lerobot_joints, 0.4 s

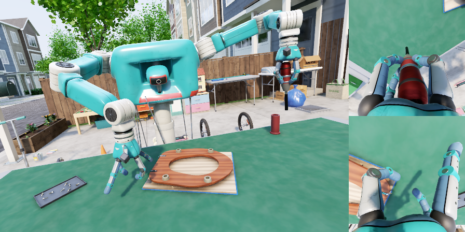R joints 78 29 -93 69 -92 66 5, 522 -135 65, 1 -1 -100, -64 -77 0, 38, tips 0 -26 111, 93 0 112, 0 25 111, -96 0 109. L joints 97 102 -103 108 -75 77 -64, 378 496 284, 1 0 -100, 9 -100 0, 28, tips 0 24 122, 18 0 122, 0 -18 122, -24 0 122. Torso joints 484. Base. Camera 1055 -23 382, -96 8 -25, 12 99 -12
{"right_j1.pos": 77.5, "right_j2.pos": 29.1, "right_j3.pos": -92.7, "right_j4.pos": 68.8, "right_j5.pos": -91.5, "right_j6.pos": 66.1, "right_j7.pos": 5.3, "right_grip.pos": 30, "right_thumb_x.pos": 0.0, "right_thumb_y.pos": -25.9, "right_thumb_z.pos": 111.0, "right_index_x.pos": 92.7, "right_index_y.pos": 0.0, "right_index_z.pos": 111.6, "right_middle_x.pos": 0.0, "right_middle_y.pos": 25.3, "right_middle_z.pos": 111.1, "right_ring_x.pos": -95.8, "right_ring_y.pos": 0.0, "right_ring_z.pos": 108.6, "left_j1.pos": 97.4, "left_j2.pos": 102.1, "left_j3.pos": -102.8, "left_j4.pos": 108.3, "left_j5.pos": -75.4, "left_j6.pos": 77.1, "left_j7.pos": -63.7, "left_grip.pos": 22, "left_thumb_x.pos": 0.0, "left_thumb_y.pos": 23.8, "left_thumb_z.pos": 122.3, "left_index_x.pos": 17.8, "left_index_y.pos": 0.0, "left_index_z.pos": 122.5, "left_middle_x.pos": 0.0, "left_middle_y.pos": -17.9, "left_middle_z.pos": 122.5, "left_ring_x.pos": -23.9, "left_ring_y.pos": 0.0, "left_ring_z.pos": 122.1, "t1.pos": 483.6, "forward.pos": 0.0, "left.pos": 0.0, "turn_left.pos": 0.0}

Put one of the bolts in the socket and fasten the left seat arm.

{"right_j1.pos": 77.4, "right_j2.pos": 31.2, "right_j3.pos": -92.9, "right_j4.pos": 71.1, "right_j5.pos": -91.8, "right_j6.pos": 65.9, "right_j7.pos": 5.9, "right_grip.pos": 28, "right_thumb_x.pos": 0.0, "right_thumb_y.pos": -23.9, "right_thumb_z.pos": 111.0, "right_index_x.pos": 95.5, "right_index_y.pos": 0.0, "right_index_z.pos": 108.9, "right_middle_x.pos": 0.0, "right_middle_y.pos": 24.3, "right_middle_z.pos": 111.1, "right_ring_x.pos": -95.6, "right_ring_y.pos": 0.0, "right_ring_z.pos": 109.1, "left_j1.pos": 97.5, "left_j2.pos": 102.2, "left_j3.pos": -102.7, "left_j4.pos": 108.4, "left_j5.pos": -75.3, "left_j6.pos": 77.3, "left_j7.pos": -63.6, "left_grip.pos": 11, "left_thumb_x.pos": 0.0, "left_thumb_y.pos": -6.1, "left_thumb_z.pos": 103.9, "left_index_x.pos": -18.3, "left_index_y.pos": 0.0, "left_index_z.pos": 96.1, "left_middle_x.pos": -1.0, "left_middle_y.pos": 19.1, "left_middle_z.pos": 94.4, "left_ring_x.pos": 18.0, "left_ring_y.pos": 0.0, "left_ring_z.pos": 87.3, "t1.pos": 483.6, "forward.pos": -0.1, "left.pos": 0.0, "turn_left.pos": 0.0}
